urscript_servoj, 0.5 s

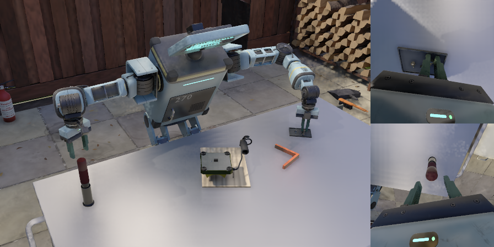R joints 111 88 -56 81 86 -115 -33, 381 -652 265, 0 1 -100, 42 -91 -1, 56. L joints 133 92 -122 106 -93 67 151, 388 531 16, 7 -6 -100, 67 74 0, 11. Torso joints 365. Base. Camera 1717 -903 1170, -75 40 -52, 48 88 0
servoj([1.9367, 1.5408, -0.9725, 1.4152, 1.4996, -2.0015, -0.5762]) # right
rq_move(125) # right
servoj([2.3190, 1.6143, -2.1289, 1.8425, -1.6284, 1.1709, 2.6305]) # left
rq_move(230) # left
set_torso([0.365])
set_base([0.000, 0.000, 0.0000])

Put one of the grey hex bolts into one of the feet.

servoj([2.3408, 1.6275, -2.0272, 2.0280, -1.6650, 1.2370, 2.5557]) # left
rq_move(255) # left
